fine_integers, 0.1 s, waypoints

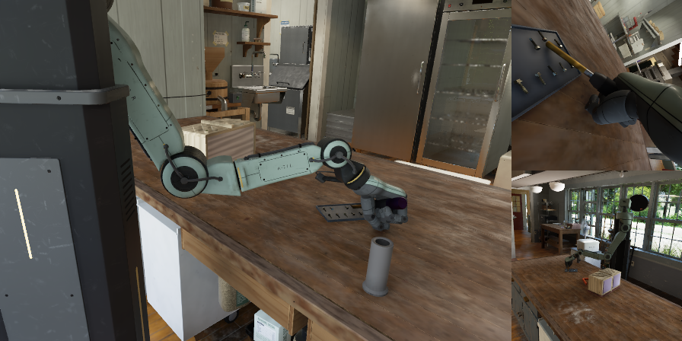R 126 -675 3, -33 -21 -92, 35 -93 8, 0, tips 44 75 124, 27 48 79, 7 48 78, -13 43 73. Base. Camera -622 -312 425, 95 -3 -32, -3 -100 2
12643,-67497,336,28942,5052,-5513,0,4396,7504,12357,2684,4837,7892,717,4768,7842,-1295,4312,7252,0,0,0

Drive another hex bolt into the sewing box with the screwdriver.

12687,-67078,466,28284,4247,-5399,0,4322,7679,12264,2829,5552,6909,720,5481,6984,-1357,5117,6569,-1,2,0
